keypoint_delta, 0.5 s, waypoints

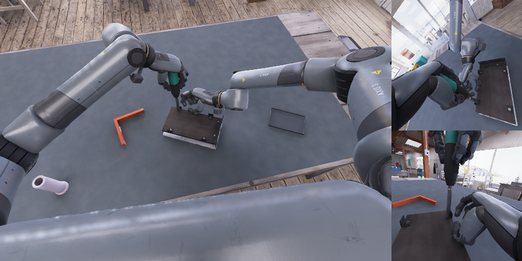R -38 634 433, -61 78 -14, -57 -31 76, 3, tips 17 33 108, 25 60 109, 6 44 75, -13 40 66. L -75 486 425, 3 100 2, -93 4 -38, 24, tips 17 -27 123, 25 -67 124, 6 -70 124, -14 -61 121. Base. Camera 691, 0 89 46, 100 0 0

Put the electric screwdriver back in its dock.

R500503500502502498497499505t500499500i500501500m500500501r500500500 L499506501514500504486501493t506463484i499521492m499517493r500500500 B500500500
